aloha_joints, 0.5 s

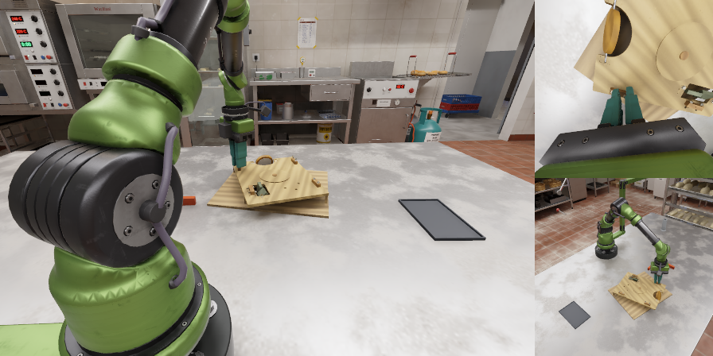R joints 25 41 26 88 -38 65 -139, 479 -61 60, 0 0 -100, -78 -62 0, 11. Camera -174 -122 314, 90 -2 -43, -3 -100 -1
[0.431, 0.724, 0.447, 1.529, -0.671, 1.135, -2.424, 0.12]

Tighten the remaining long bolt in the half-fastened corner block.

[0.434, 0.727, 0.446, 1.523, -0.672, 1.139, -2.431, 0.11]
